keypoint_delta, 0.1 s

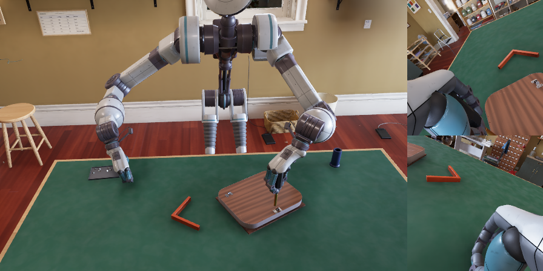R -371 1023 1245, 22 97 7, 21 3 -98, 0, tips 24 49 133, 28 64 135, 9 55 83. L 260 860 997, 0 100 0, 80 0 61, 22, tips 25 -37 153, 34 -79 154, 8 -79 155. Base. Camera 1795, -1 53 85, 100 3 0

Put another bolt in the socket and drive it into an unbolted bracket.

R505495501495502498496502498t500502499i500497499m500500500 L500499500488499491512499510t499474491i497512497m500513494 B500500500
